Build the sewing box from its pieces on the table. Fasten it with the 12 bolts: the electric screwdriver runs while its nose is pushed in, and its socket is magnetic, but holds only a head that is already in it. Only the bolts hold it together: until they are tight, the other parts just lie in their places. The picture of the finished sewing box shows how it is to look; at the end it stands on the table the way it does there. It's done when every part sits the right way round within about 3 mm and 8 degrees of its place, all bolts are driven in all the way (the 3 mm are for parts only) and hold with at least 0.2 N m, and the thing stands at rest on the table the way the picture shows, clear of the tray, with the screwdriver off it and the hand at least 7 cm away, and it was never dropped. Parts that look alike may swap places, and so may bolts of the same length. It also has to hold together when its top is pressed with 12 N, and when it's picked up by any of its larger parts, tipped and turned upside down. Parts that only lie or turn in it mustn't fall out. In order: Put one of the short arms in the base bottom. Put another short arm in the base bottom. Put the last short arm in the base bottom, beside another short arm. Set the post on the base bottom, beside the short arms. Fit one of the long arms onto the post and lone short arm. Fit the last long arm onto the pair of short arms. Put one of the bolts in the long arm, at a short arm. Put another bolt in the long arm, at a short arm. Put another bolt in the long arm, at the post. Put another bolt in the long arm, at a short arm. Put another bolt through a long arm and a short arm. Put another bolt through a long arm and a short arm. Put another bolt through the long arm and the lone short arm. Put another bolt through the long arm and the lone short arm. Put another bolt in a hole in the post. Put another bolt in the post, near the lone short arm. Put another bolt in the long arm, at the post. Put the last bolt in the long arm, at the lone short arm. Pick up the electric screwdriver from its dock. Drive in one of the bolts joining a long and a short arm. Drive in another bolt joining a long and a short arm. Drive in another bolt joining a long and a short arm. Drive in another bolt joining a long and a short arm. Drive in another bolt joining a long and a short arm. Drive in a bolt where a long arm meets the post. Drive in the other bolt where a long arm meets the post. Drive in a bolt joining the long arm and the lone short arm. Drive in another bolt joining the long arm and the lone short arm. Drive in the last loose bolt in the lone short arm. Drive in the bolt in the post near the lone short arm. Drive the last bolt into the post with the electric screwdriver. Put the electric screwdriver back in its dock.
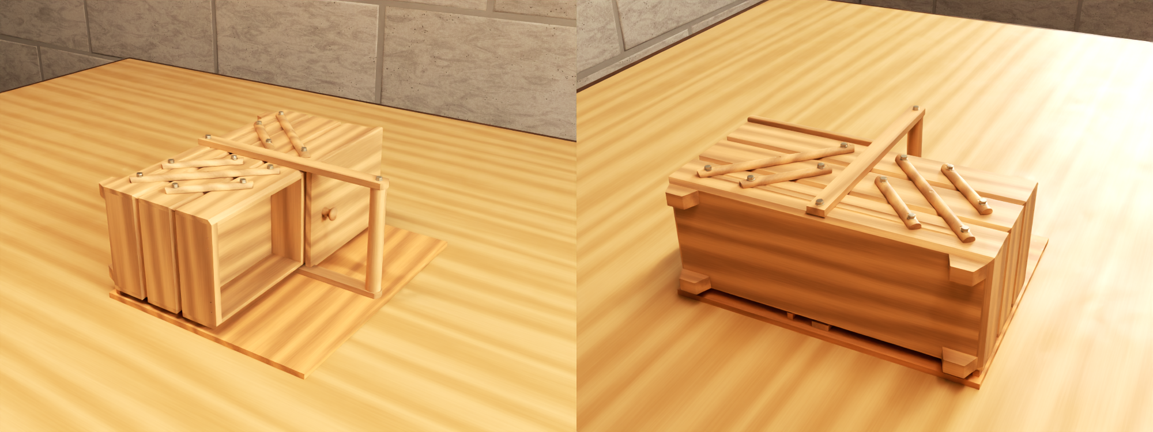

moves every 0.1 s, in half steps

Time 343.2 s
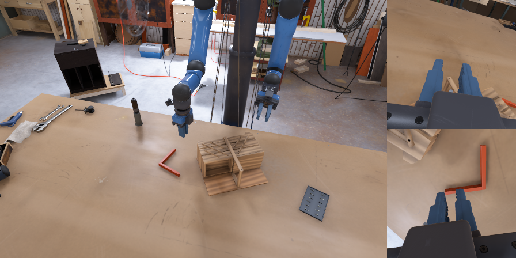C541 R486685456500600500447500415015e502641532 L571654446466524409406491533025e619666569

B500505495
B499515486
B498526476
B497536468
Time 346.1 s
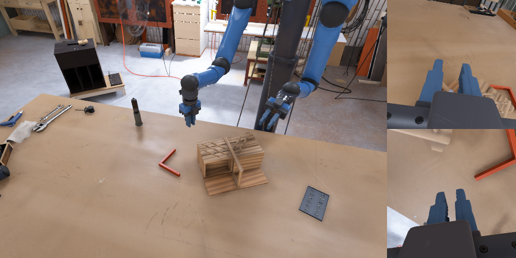C541 R494685474500600500422500438015e535641541 L571654436437524426423491563025e657666535

R500508500 L500508500e500508500
R500520500e500522500 L500520500e500522500
R500534500e500536500 L500534500e500536500
R500544500e500548500 L500544500e500548500
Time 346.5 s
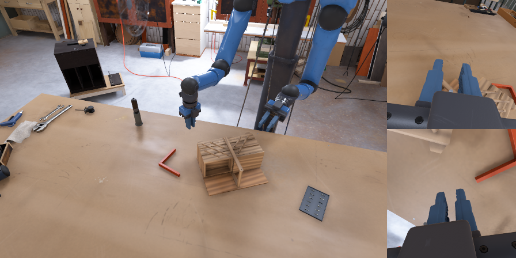C541 R494689474500600500422500438015e535646541 L571658436437524426423491563025e657670535

R500554500e500556500 L500554500e500556500
R500560500e500564500 L500560500e500564500
R500564500e499572498 L501564502e499574498
R500564500e499578496 L501564502e497582497
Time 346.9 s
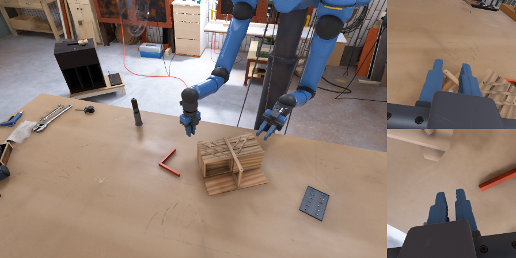C541 R494703474499600500422499438015e535656541 L571671435437524426423491563025e658680536

R500560500e498584494 L501562502e495590493
R499554498e495584493 L500556500e493592492
R499546498e494582491 L501546502e492592490
R500536500e494574491 L503534501e492584490
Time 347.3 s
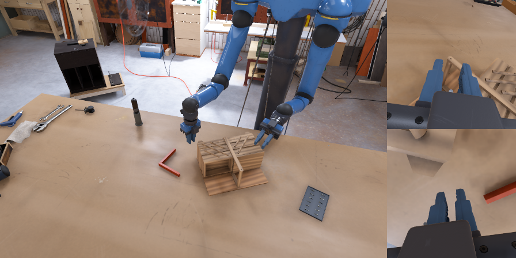C541 R494715474499600499422499438015e535667542 L571684436437525426423491563025e658690536

R500522500e494560491 L503522501e492570490
Re494540491 Le492552490
hold
hold
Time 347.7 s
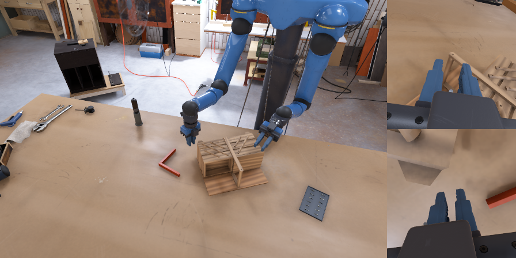C541 R494718474499600500422500438015e535674541 L571687435437524426423491563025e657699535

hold
hold
hold
L500502500
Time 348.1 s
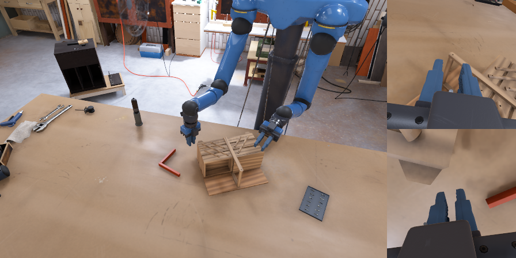C541 R494718474499600500422500438015e535674541 L571687436437524426423491563025e657698535

hold
hold
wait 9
L500500500500500500540
L505502496500504496540
